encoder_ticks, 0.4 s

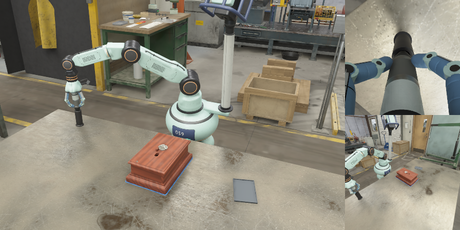R joints 64 49 54 9 74 -97, 269 -583 137, -2 2 -100, 87 50 -1, 29, tips 0 -23 145, 22 9 145, -17 12 144. Torso joints 180. Base. Camera 1558 566 907, -82 -34 -45, -39 92 2
2780,2603,2663,2156,2886,949,29,0,-23,145,22,9,145,-17,12,144,180,0,0,2048

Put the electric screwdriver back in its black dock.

2780,2602,2663,2156,2886,949,35,0,-27,145,26,10,145,-20,14,144,180,0,0,2048
